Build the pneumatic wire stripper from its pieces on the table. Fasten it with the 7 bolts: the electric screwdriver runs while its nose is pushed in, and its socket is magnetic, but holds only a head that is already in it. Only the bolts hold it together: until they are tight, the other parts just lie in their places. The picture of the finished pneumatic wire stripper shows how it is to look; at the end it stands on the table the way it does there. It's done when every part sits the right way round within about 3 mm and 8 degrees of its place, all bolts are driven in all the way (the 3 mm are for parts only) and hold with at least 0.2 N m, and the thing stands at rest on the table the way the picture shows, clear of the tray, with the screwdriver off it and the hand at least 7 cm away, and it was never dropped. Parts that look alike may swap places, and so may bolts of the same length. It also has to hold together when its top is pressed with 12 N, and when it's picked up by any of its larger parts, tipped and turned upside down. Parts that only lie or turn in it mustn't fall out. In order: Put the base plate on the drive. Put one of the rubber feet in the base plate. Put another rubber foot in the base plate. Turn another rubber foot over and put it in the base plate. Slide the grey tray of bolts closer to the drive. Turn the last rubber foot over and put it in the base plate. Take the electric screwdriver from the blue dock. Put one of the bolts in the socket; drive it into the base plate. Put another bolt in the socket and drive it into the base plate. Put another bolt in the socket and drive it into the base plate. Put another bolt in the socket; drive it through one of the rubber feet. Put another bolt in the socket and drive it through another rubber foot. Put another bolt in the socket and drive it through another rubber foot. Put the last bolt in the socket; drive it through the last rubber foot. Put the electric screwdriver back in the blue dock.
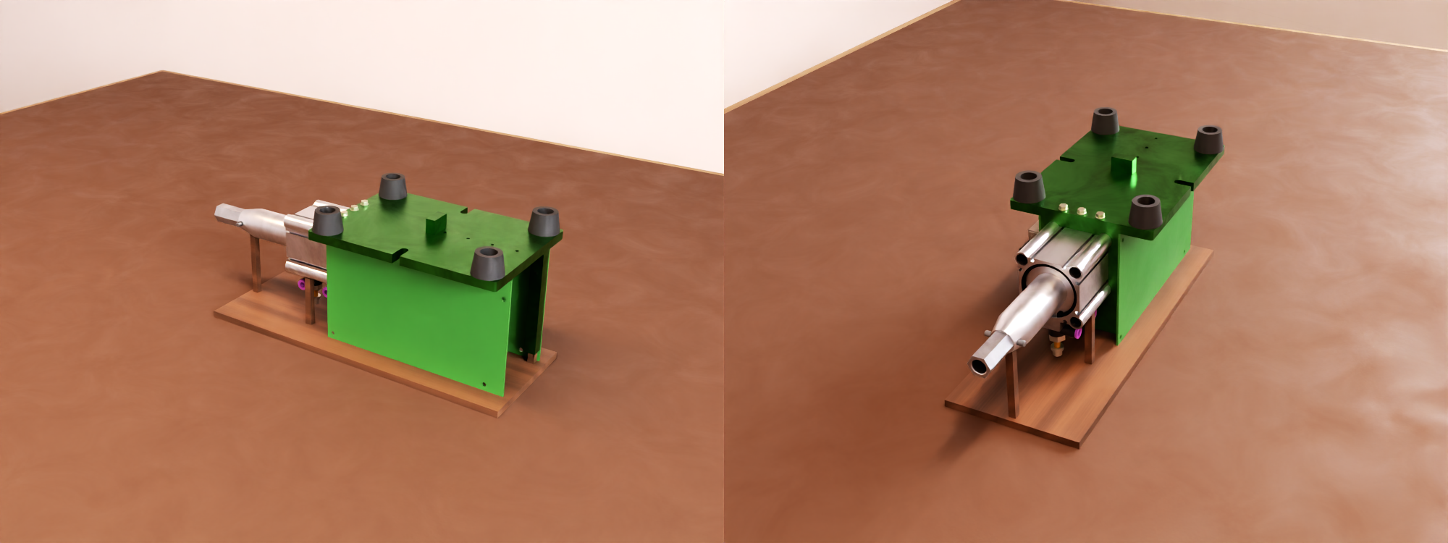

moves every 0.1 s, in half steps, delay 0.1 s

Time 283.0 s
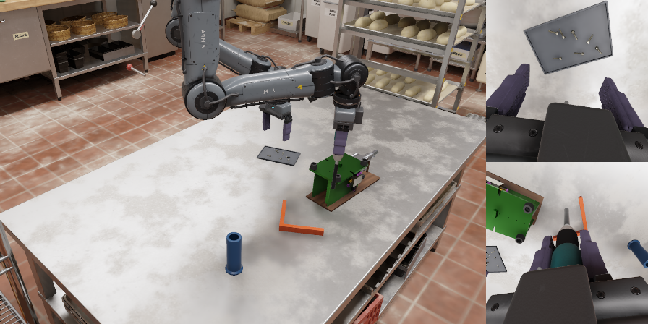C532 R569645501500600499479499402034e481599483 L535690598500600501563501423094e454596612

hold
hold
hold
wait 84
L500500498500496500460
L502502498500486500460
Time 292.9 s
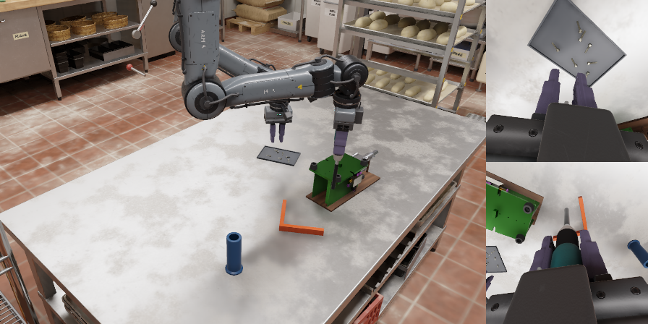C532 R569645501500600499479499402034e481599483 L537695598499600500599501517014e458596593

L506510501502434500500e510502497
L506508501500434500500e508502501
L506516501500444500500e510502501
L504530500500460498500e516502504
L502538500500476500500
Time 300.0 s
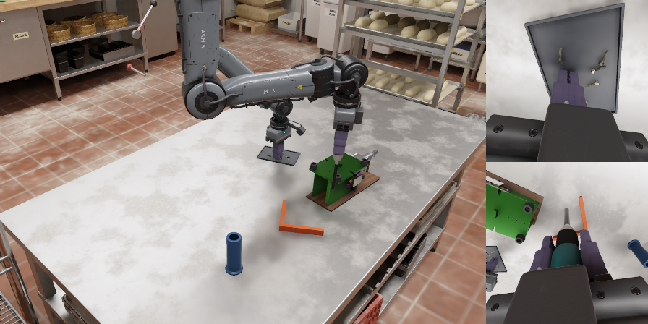C532 R570645502502600499480500402034e481599483 L539713599499600500568500573002e471597592

R520500542505482474500 L508456503500508500500
R527500563504474462500 L521438506500520500500
R527500581507468452500 L539430508500536500500
R524500595510462447500 L558430506500552502500
R515500602512460445500 L567432509500562502500e522510555
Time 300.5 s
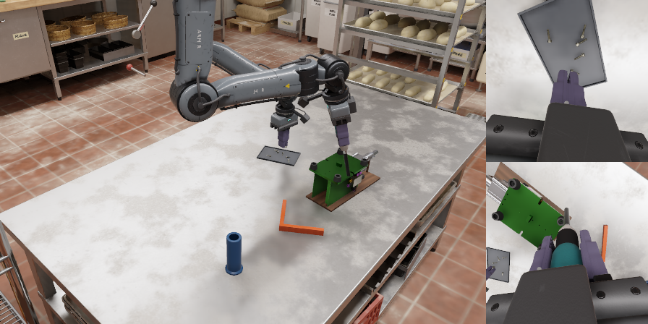C532 R576646517532595508503507400034e476598479 L545699600500600500582500558002e466597594

R507502605516462445500 L573432512500566500500
R493506604518464448500 L571432514500566500500
R483508601518464448500 L569434513498564500500
R472506596520464448500 L569434511498564500500
R460504588521466450500 L569434509500564500500
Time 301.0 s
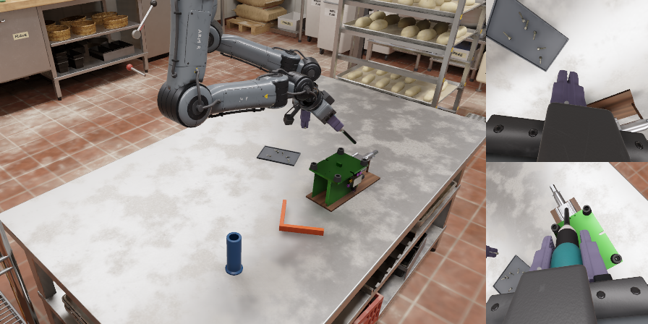C532 R575648545566566537542509410034e472596467 L564680603500600501600500499002e475599606

R449506581523468452500 L571434510500564502500
R442508572523470454500 L573434512500562502500
R437510562525472458500 L565440511500554500500
R434510553524474460500 L549452509500546500500
R453508547519482470500 L534466506500534500500
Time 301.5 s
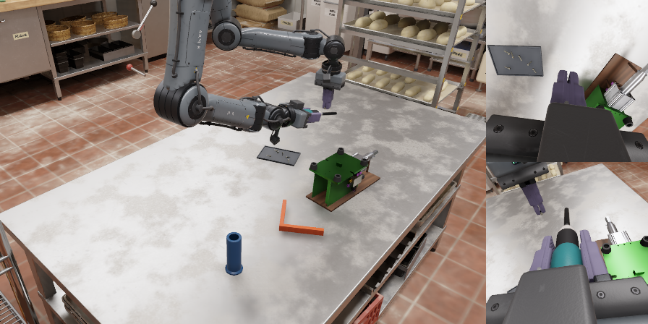C532 R558650567570520569570502429034e471596467 L584661605500600501581501441002e493597609

R485506547512490481500 L521476506500522500500
R512502541507494491500 L513486505500512500500
R517502528
R513502513
L498502500500500500500
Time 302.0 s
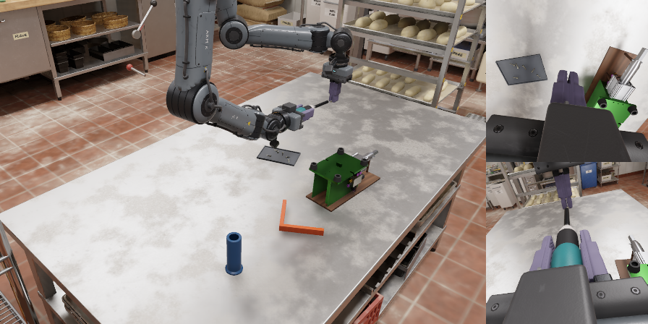C532 R559652576567509574574500433034e476598474 L587658606500600501574501433002e496596609

L500500500
hold
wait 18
R504500504
R509504509
R515504512
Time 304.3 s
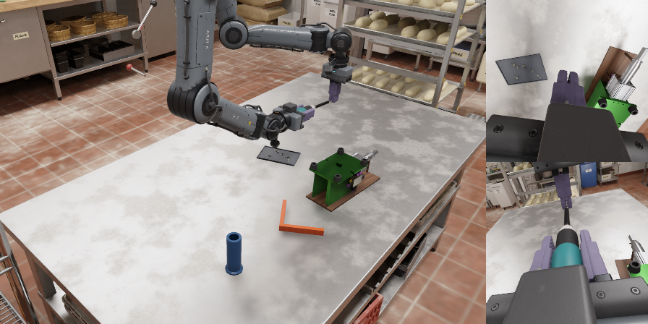C532 R559652576567509573574500432034e476598475 L587658606500600501574501433002e496596609

R513502511
R509500509
R507498511
R509496511
R511496513
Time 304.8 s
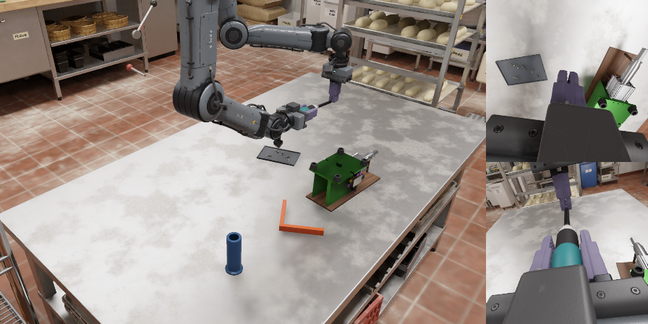C532 R562653579567509573574500432034e479598479 L587658606500600502574501433002e496596609

R509496511
R507496509
R504496504
R502498502
R500498500
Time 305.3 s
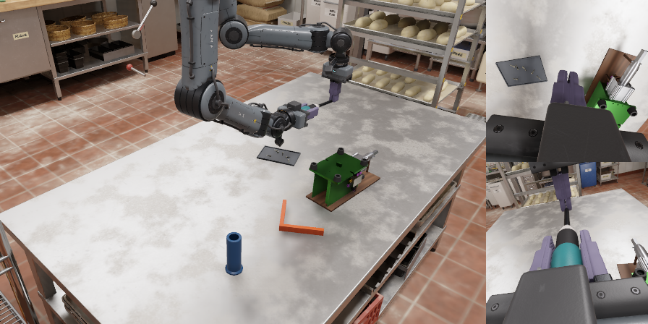C532 R563652580567510573574500432034e479598480 L587658607501600502574501433001e497596609

R498498498
R498498498
hold
R500498500
hold
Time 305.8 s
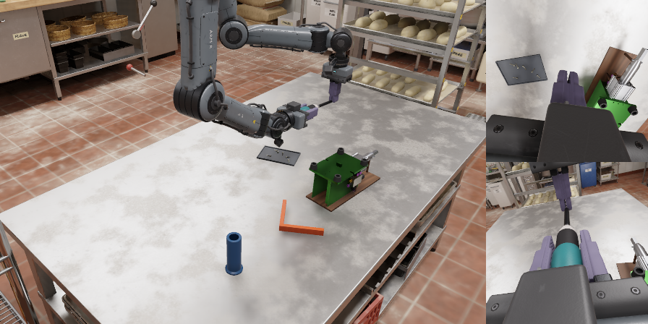C532 R562652579567510573574500432034e479598479 L587658606500600501574501433002e496596609

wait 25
L500500500500500500514
hold
hold
hold
hold
hold
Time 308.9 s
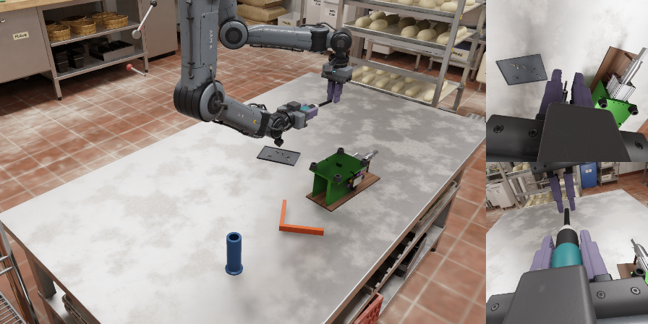C532 R562652579567509574574500433034e479598479 L587658606500600501574501433016e496596609

R498500498
R489498489
R480496476 L500500500
R485492470495502506500
R499486476491504513500
R525482493484506520500
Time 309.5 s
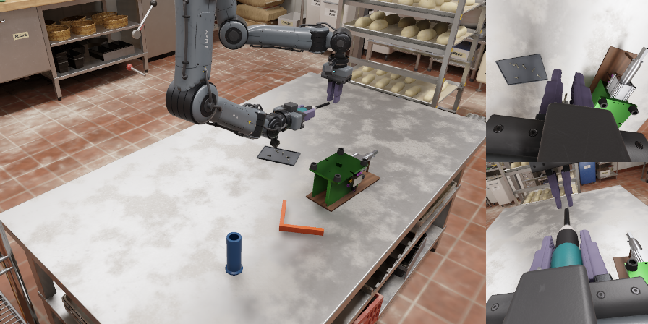C532 R559651574568514572573501432034e476598474 L587658606500600501574501433016e496596609

R550484507479508528500
R563480511478512532500 L507498507
R558480504478512532500 L511496513
R534488500486506521500e538502502 L507496509
R512496499495502508500e547498479
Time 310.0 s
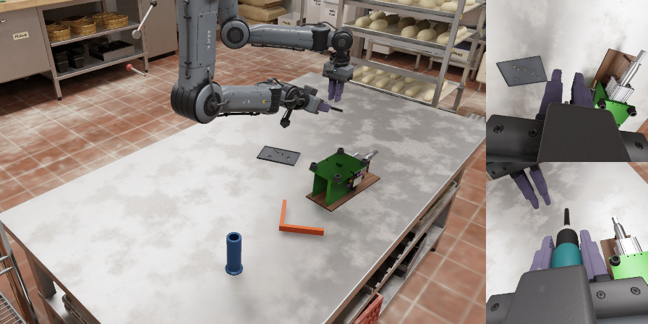C532 R572646575565545561566506425034e478598476 L588657608500600501574501433016e497596609

Re545496471
Re543494472
R508496501495502506500e542494482 L502500504500500500494
R528490497486508521500 L501502508500496500500
R547482493478512532500 L491510509500486500500
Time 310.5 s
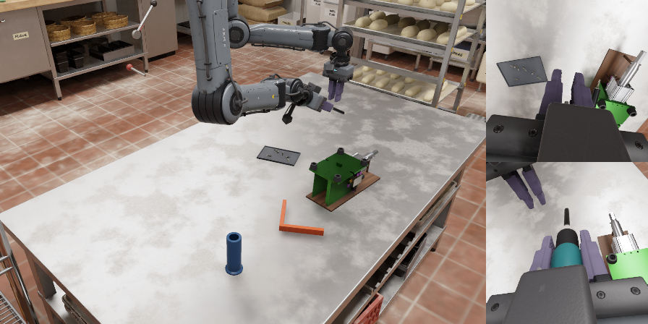C532 R574646575564551557564507423034e490597470 L588657608500600501574501433016e498596609

R552482487476514538500 L470524503500470500500
R547484479476516540500 L446538494500456500500
R541484472474516539500 L430548493500446500500
R542484468473516541500 L424550494500440500500
R542486464473520543500 L422552492500438500500
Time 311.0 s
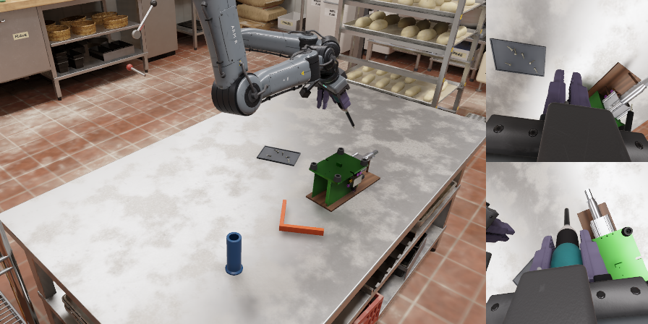C532 R588642568542586530547508412034e502597487 L573668608499600501596501471010e483598609

R537488458473520545500 L423554490500438498500
R531490453473520547500 L421554489500436498500
R527496455475520546500 L420552491500436500500e437498487
R520506464478516536500 L422550492500438500500
R513514475485510525500 L422550494500438500500
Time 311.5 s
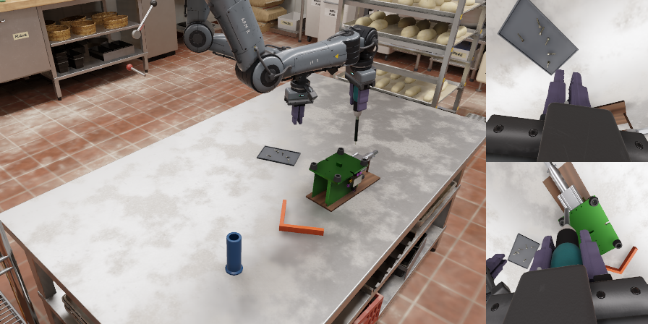C532 R596640558508600505529502404034e514591505 L554681606499600501597500526010e468598606

R505522487493506511500 L420552491500438500500
R502522496 L422552492500438500500
L426550492500440500500e467486452
L439550491502448500500e475488469
L462552496502468500500e495496487
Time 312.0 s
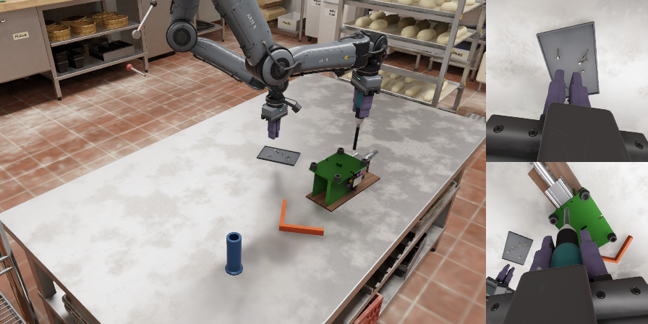C532 R597644555501600500526499403034e520587507 L533695604499600500566501575010e456595594

L482548498500484500500
L494536497
L498522496
hold
hold
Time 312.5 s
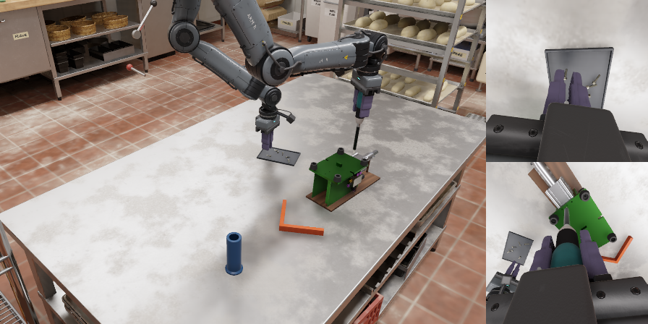C532 R597644555501600500526500403034e520587507 L528705603499600500557501582010e457595591

hold
L500500500
hold
hold
hold
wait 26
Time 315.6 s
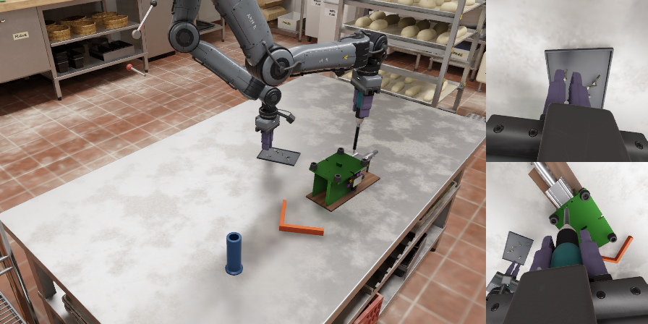C532 R597644555501600500526500403034e520587507 L528705603499600500557500582010e457595591

hold
hold
hold
hold
hold
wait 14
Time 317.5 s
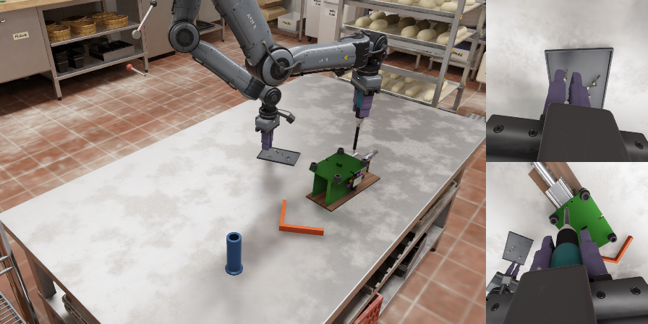C532 R597644555501600500526500403034e520587507 L528705603499600500557500582010e457595591

hold
hold
R500504500 L500510500500502500500
R500510498 L500522500500504500500
R500512498 L500528502
R500512498 L500526500500504500500
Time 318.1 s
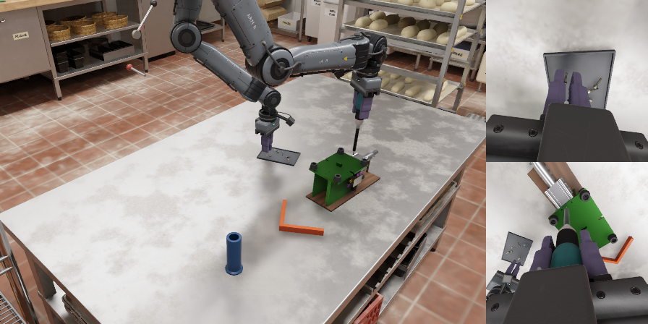C532 R597646555501600500526500403034e520587507 L528708604499600500558500581010e459595592

R500508498 L498520500
L500514500
L500510500
L500508500
hold
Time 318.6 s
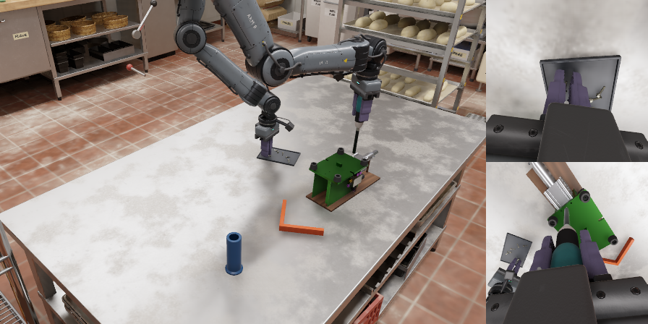C532 R597648555501600500526500403034e520587507 L528713604499600500560501580010e462596592

hold
hold
hold
hold
hold
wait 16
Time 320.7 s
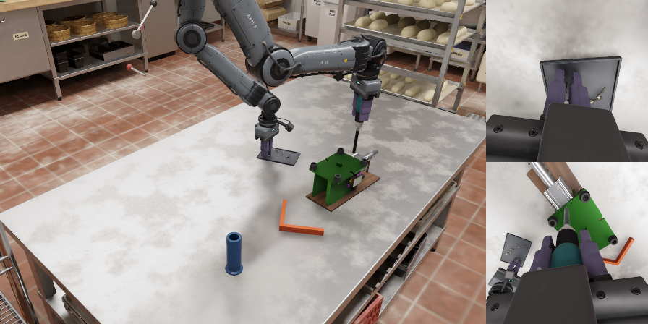C532 R597648555501600500526500403034e520587507 L528713604499600500560501580010e462596592

hold
hold
hold
hold
hold
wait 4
